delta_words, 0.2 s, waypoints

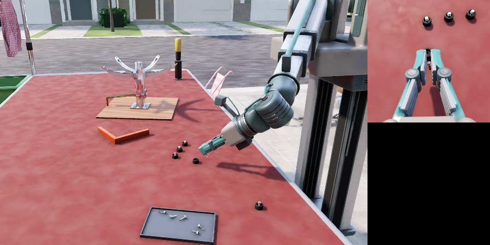R 63 403 839, -69 63 36, 45 -1 89, 6. Base. Camera 456, 0 36 93, 100 0 0

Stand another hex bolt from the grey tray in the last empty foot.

R left 8 up 2 away 5 tipaway 7 ccw 6 tipleft 17 close 6
